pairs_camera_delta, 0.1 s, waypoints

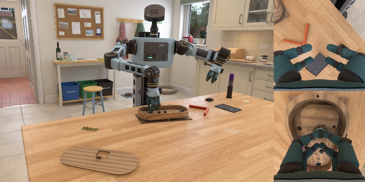R 100 106 1262, 5 96 27, -28 -25 93, 11, tips 18 -10 131, 19 17 131, -19 6 130, -19 -6 130. L 497 -58 1472, -36 88 32, 25 -24 94, 31, tips 19 23 109, 19 -23 109, -19 -23 109, -19 23 109. Base. Camera 1228, 2 -97 -25

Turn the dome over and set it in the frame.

R: position x=+2 y=+10 z=+3 grip=-11 thumb thumb_x=+0 thumb_y=+4 thumb_z=-1 index index_x=+0 index_y=-7 index_z=-2 middle middle_x=+0 middle_y=-4 middle_z=-2 ring ring_x=+0 ring_y=+4 ring_z=-2 | L: position x=+0 y=+0 z=+0 grip=+1 thumb thumb_x=+0 thumb_y=+0 thumb_z=+0 index index_x=+0 index_y=+0 index_z=+0 middle middle_x=+0 middle_y=+0 middle_z=+0 ring ring_x=+0 ring_y=+1 ring_z=+0 | base forward=+0 left=+1 turn_left=+0.0
